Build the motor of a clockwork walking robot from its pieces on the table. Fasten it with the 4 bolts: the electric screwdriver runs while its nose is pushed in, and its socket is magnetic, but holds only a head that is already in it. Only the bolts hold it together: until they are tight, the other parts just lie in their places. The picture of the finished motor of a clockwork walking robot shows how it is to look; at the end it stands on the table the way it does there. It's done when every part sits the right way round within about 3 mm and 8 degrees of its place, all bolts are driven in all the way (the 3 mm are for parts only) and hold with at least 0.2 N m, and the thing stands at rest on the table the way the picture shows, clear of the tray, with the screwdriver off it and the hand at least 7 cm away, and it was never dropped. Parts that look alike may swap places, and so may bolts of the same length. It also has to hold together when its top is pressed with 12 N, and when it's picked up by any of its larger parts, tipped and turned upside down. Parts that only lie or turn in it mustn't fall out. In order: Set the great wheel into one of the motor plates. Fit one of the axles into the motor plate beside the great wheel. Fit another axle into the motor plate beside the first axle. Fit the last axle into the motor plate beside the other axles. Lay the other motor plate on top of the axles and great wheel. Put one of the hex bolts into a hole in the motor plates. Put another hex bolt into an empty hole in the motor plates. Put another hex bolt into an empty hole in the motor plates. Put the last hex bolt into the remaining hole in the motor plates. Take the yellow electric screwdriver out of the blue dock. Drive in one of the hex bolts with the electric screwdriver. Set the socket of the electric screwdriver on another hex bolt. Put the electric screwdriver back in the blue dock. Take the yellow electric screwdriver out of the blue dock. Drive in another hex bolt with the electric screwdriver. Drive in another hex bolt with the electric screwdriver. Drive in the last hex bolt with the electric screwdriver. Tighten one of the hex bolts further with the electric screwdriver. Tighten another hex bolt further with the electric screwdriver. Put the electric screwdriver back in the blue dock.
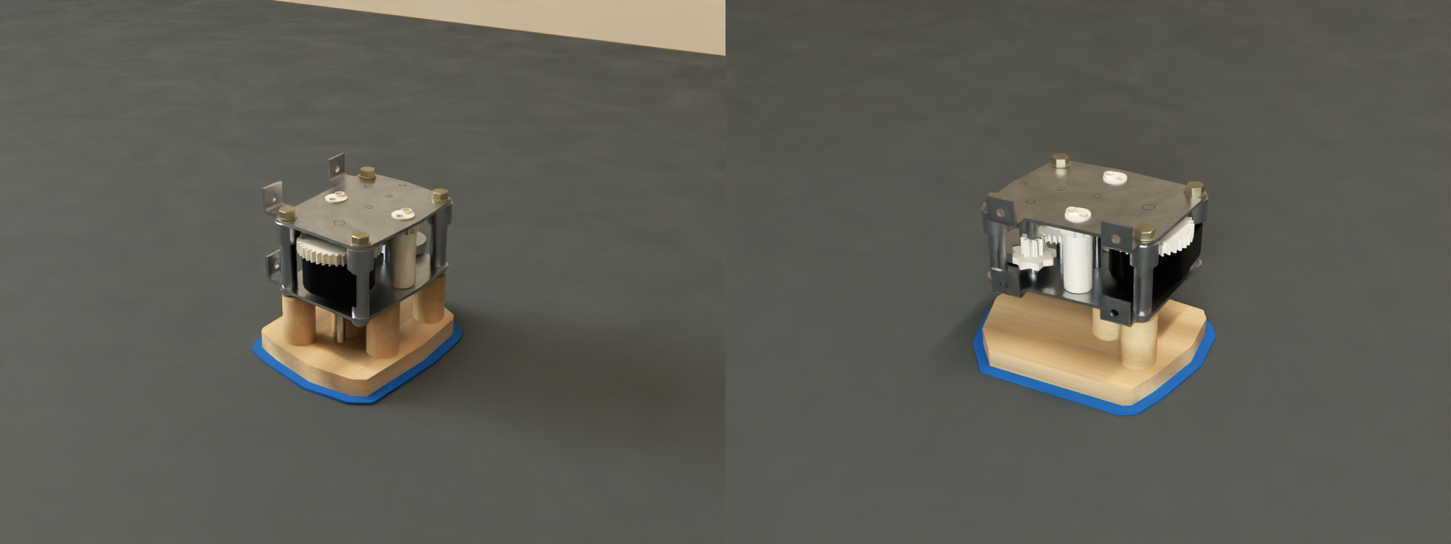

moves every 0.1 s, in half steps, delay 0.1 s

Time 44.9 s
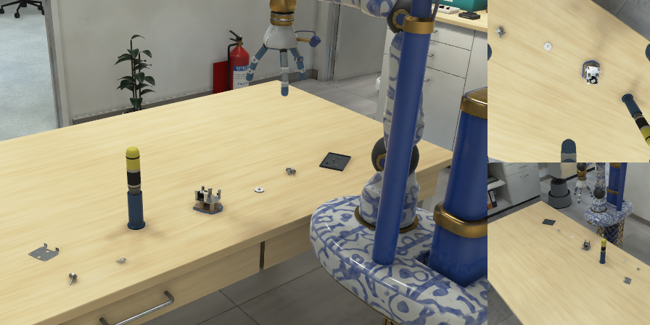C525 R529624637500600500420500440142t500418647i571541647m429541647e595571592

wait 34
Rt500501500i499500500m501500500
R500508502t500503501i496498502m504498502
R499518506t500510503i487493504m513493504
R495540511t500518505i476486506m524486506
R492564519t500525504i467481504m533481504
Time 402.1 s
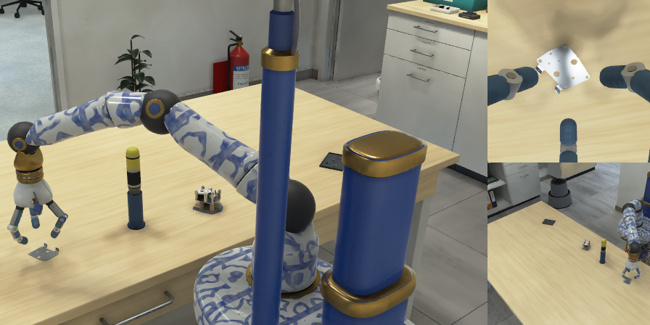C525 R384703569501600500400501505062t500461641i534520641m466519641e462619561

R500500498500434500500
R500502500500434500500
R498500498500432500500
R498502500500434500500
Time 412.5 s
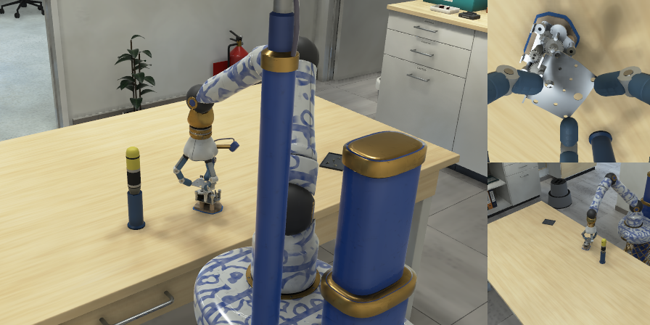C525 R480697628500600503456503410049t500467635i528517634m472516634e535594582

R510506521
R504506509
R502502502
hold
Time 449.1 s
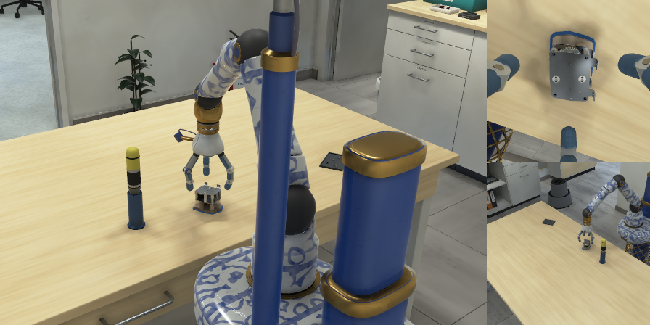C525 R483697633500600500580500560100t500442647i550529647m450529647e512588572

R490514510
R492518507
R495522503
R498524502
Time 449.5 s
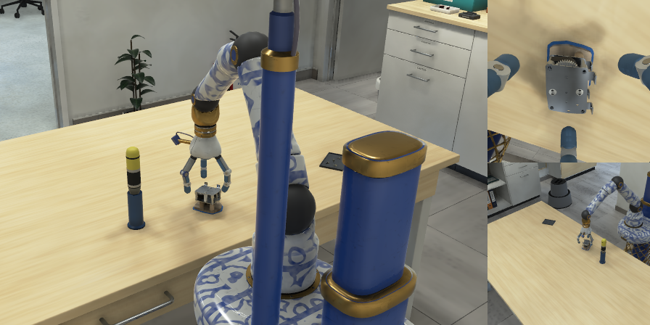C525 R481700635500600499580500560100t500442647i550529647m450529647e510590575

R500522500
R500522500
R500522498
R500520500
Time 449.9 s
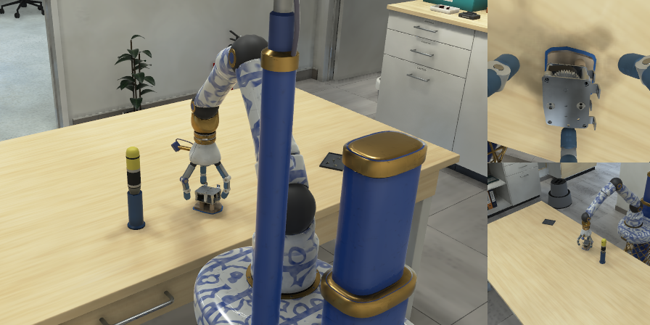C525 R481705635500600499580500560100t500442647i550529647m450529647e509592577

R498512502
R498506502
R498502502
hold
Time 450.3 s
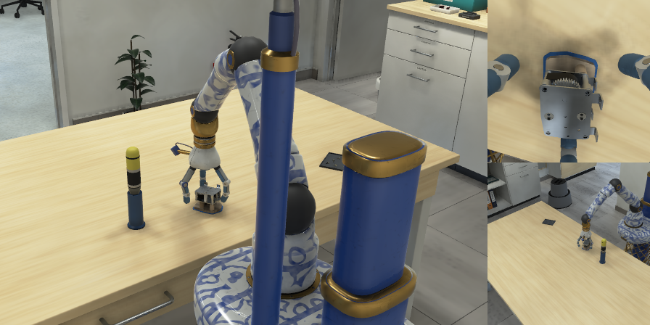C525 R481708635500600500580500560100t500442647i550529647m450529647e508594578

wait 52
R498500500
hold
R498500502
hold
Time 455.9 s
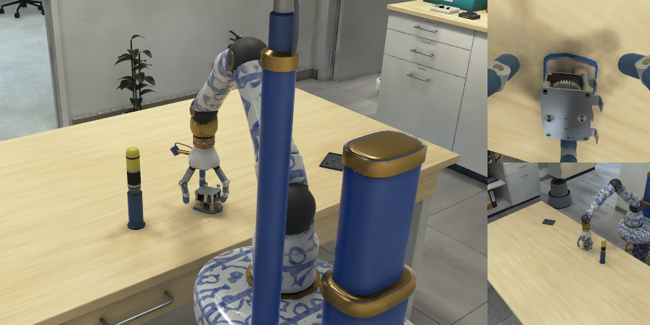C525 R480708635500600500580500560100t500442647i550529647m450529647e508594578

hold
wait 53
R498500498498500500500
hold
hold
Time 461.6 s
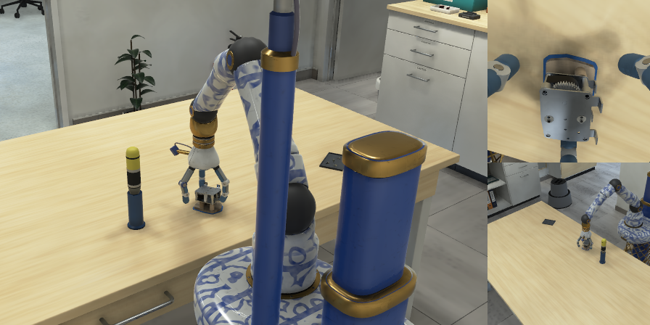C525 R480708635500600499580500560100t500442647i550529647m450529647e508594579

hold
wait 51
R498500500498500500500
hold
hold
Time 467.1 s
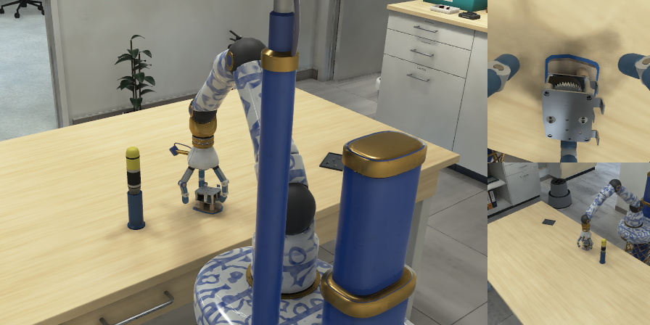C525 R480708635500600498580501560100t500442647i550529647m450529647e508594579

hold
hold
hold
hold
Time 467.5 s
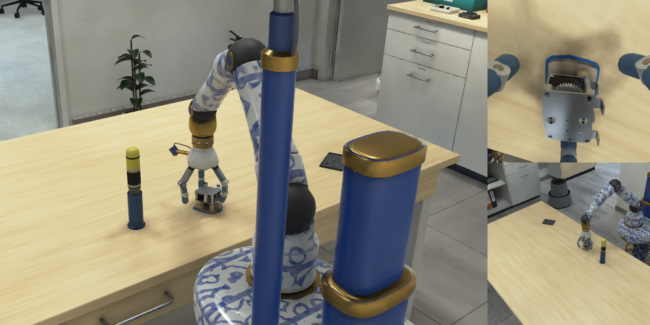C525 R480708635500600498580501560100t500442647i550529647m450529647e508595579

hold
hold
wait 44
R500498498
R498498498498500500500
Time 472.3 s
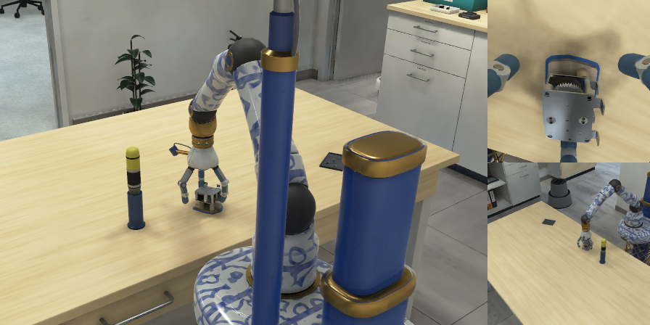C525 R480708635500600498580501560100t500442647i550529647m450529647e508595579

hold
hold
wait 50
R502500500
R502500498502500500500
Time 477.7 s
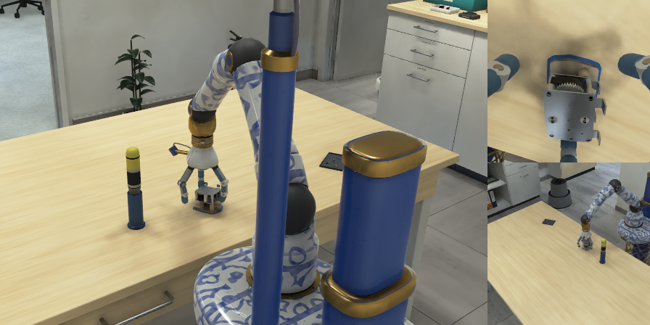C525 R479708635501600497580501560100t500442647i550529647m450529647e507595579

R502500498504500501500
R504498499504500501500
hold
R502502500
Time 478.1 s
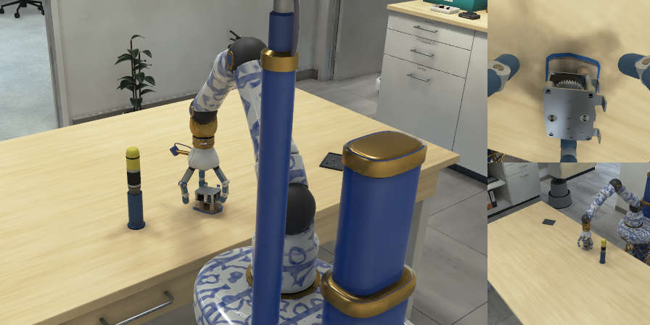C525 R480708634500600499580500560100t500442647i550529647m450529647e508594578

hold
R498502502
hold
R498500500
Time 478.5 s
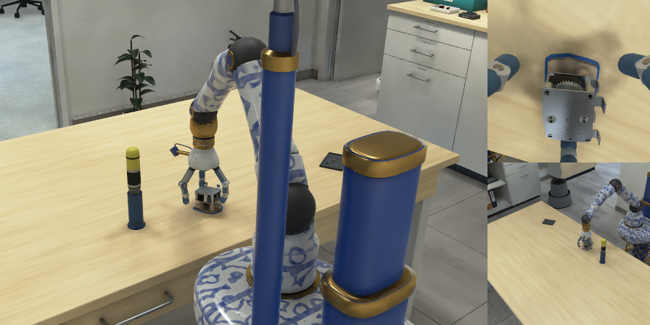C525 R480708635500600499580500560100t500442647i550529647m450529647e508594579

hold
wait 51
R498500500
hold
R498498500
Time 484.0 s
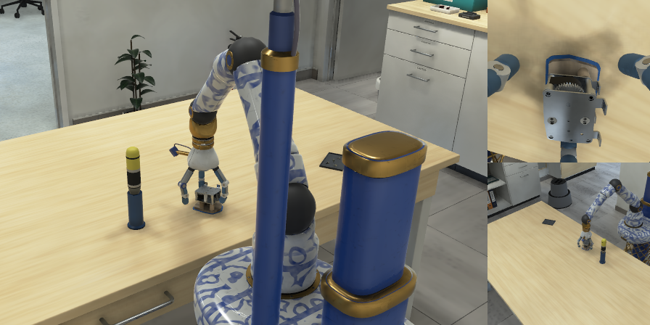C525 R480708634500600499580500560100t500442647i550529647m449529647e508594579

hold
hold
hold
hold
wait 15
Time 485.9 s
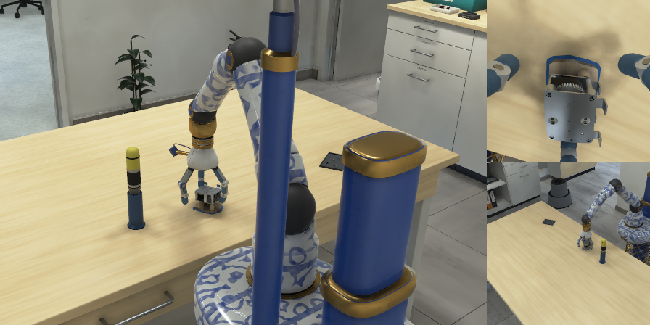C525 R480708634500600499580500560100t500442647i550529647m449529647e507594578

hold
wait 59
R500500498
R502498498
R504488499
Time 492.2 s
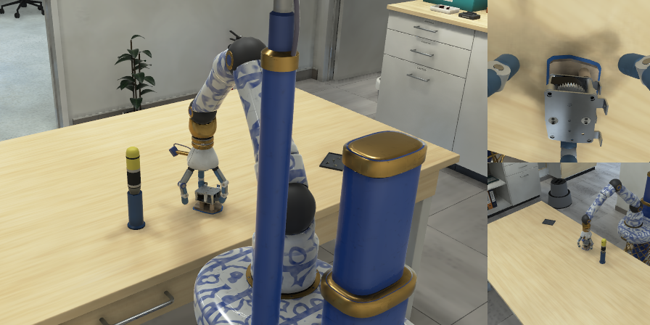C525 R480708634500600499580500560100t500442647i550529647m449529647e507594578

R504478499e514490493
R502466498
R502458500500498500500
R500462500500486500500
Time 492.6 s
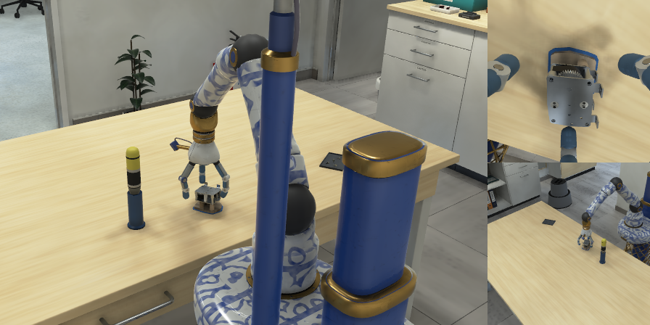C525 R480702634500600499580500560100t500442647i550529647m449529647e510592577

R502474500500472500500
R503486503500454500500
R503494503500440500500t500502500i498499500m502499500
R503498503500434500500t500505500i496498500m504498500
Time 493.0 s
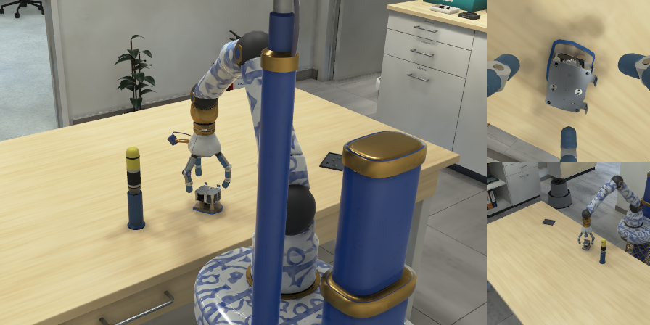C525 R481697634500600500562500579100t500442647i550529647m449529647e512590575

R503498503500434500500t500509500i491495500m510495500
R505500503498434500500t500512499i486492499m514492499
R505500503498432500500t500497500i502501500m498501500
R505500503500432500500
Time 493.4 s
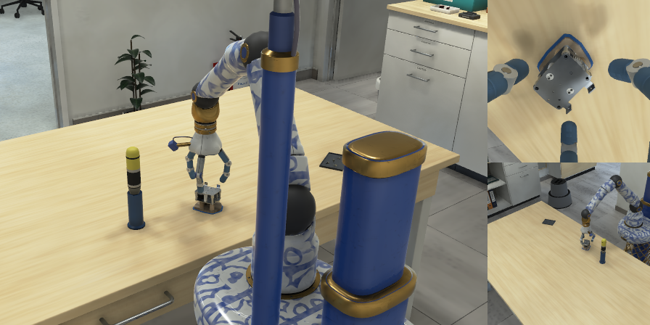C525 R482697635500600499516501599077t500453646i540523646m460523646e515590576

R503498503500432500500
R503500503500432500500
R505500505500432500500e524506511
R505500503500432500500
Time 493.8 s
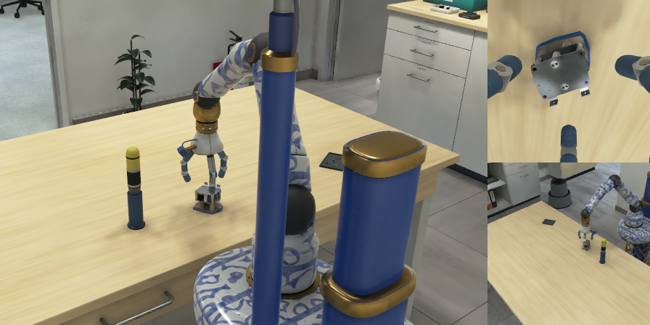C525 R482697635501600499465501594095t500444647i548528647m452528647e519591578

R505500503500432500500
R503500503500432500500
R503500503500432500500t500502500i499499500m502499500
R505500503500432500500t500504500i495497500m505497500
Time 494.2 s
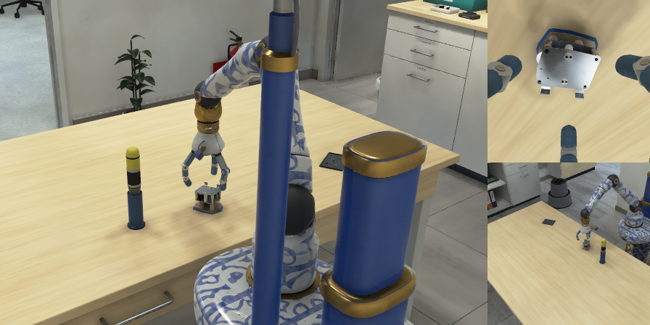C525 R483697636501600500424501565095t500444647i548528647m452528647e523592580

R503500503500432500500t500509499i489494499m511494499
R503500503500432500500t500513499i484491498m516491498
R505500503500432500500t500497500i503502500m497502500
R505500503500432500500
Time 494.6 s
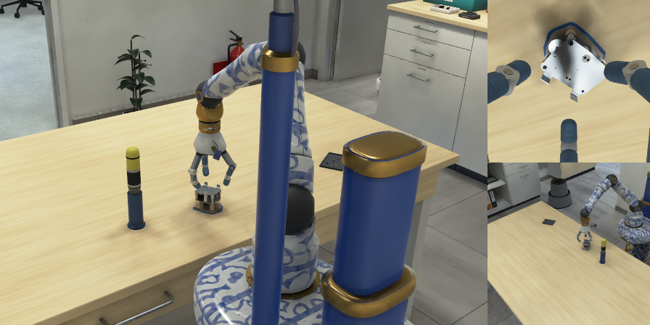C525 R484697637501600500402501519070t500455646i536521646m464521646e527593582

R503500503500434500500e526512514
R503500503500432500500t500497500
R505498505500432500500
R505500503500432500500
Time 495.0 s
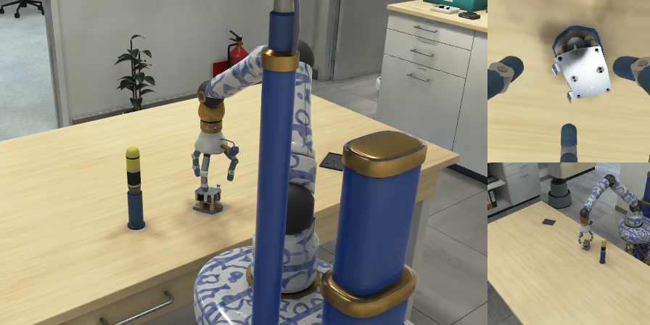C525 R485697637501600500405501468091t500446647i546527647m454527647e532595584

R505500503500432500500
R505502503500434500500
R503504503500440500500
R502508502500454500500
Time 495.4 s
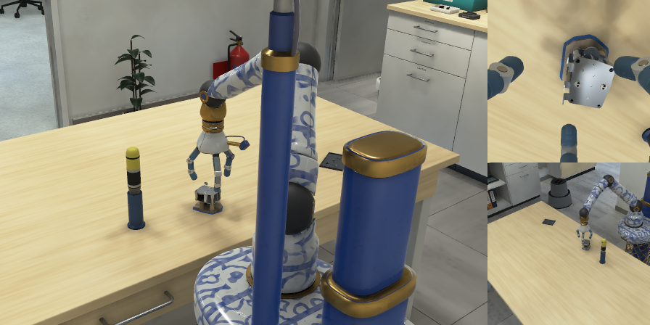C525 R487698638500600500432500427091t500446647i546527647m454527646e536598586

R502514500500470500500
R502524500500484500500
R500532500
R500534500
